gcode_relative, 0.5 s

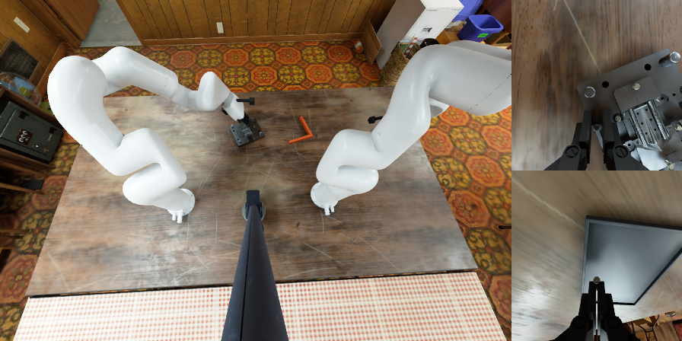R 325 -686 45, -22 -26 -94, 75 -66 0, 1. L 477 26 51, 0 -48 -88, -100 0 0, 12. Camera -104 -3 782, 36 -2 -93, -5 -100 0

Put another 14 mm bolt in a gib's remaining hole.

T1 G91 G1 X14.5 Y61.0 Z33.2 A8.7 B-1.0 C4.1 S0.0
T2 G91 G1 X0.0 Y-0.1 Z0.9 A0.0 B0.0 C0.0 S12.6
